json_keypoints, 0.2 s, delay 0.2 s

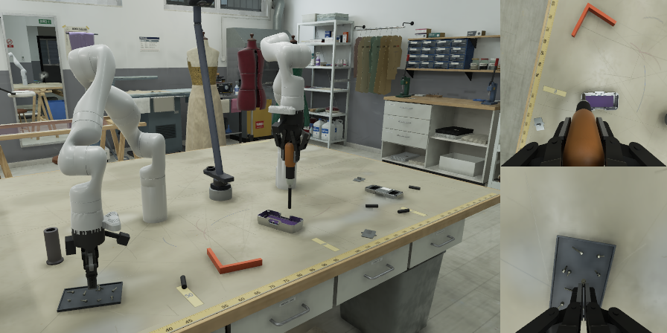R 462 -666 55, -1 -4 -100, 98 -21 0, 1. L 471 -17 291, 0 -1 -100, -96 -29 0, 36. Camera 1424 -866 599, -78 56 -27, 58 81 0
{"right": {"points": [462.4, -661.9, 175.2, 451.3, -664.0, 55.3, 472.2, -668.5, 55.3]}, "left": {"points": [471.4, -16.1, 411.2, 444.5, -25.4, 291.3, 498.1, -9.2, 291.1]}}

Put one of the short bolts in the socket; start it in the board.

{"right": {"points": [461.8, -660.2, 183.0, 451.5, -661.9, 63.0, 471.1, -666.0, 63.1]}, "left": {"points": [471.3, -16.1, 412.4, 452.1, -23.1, 292.4, 490.4, -11.5, 292.3]}}
